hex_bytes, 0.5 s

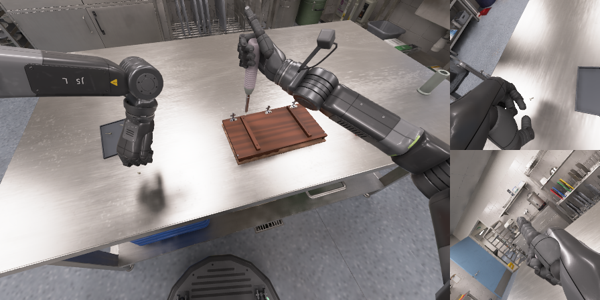R 10 212 447, -100 -5 2, 3 -16 99, 0, tips 66 95 80, 22 34 66, 5 30 60, -11 28 56, -27 36 70. L -223 432 289, 0 98 22, 41 -20 89, 3, tips 17 -34 107, 18 -60 108, 6 -44 74, -10 -40 66, -21 -39 59. Base. Camera 486, 1 82 58, 100 -1 0

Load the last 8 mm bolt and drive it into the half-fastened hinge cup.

8007FF802800800800FFF8008008008008008008008008008008008008008008007B36278DBA1575E909F96800800800800800800800800800800800800800800800800800800
